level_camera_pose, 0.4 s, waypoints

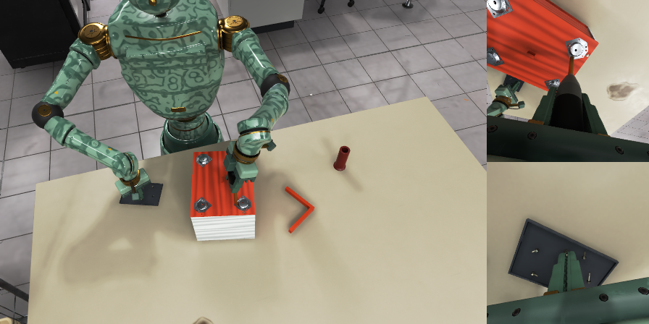R -410 1204 699, 0 100 0, -82 0 -58, 2. L -44 895 562, -29 95 -10, 32 0 -95, 36. Base. Camera 1219, -1 82 58, 100 2 0
R397801425500600500418500442002 L489724391471595490532500405036 B500500500

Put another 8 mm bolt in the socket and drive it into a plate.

R399795425501600500420501440000 L488719392470595491532501405026
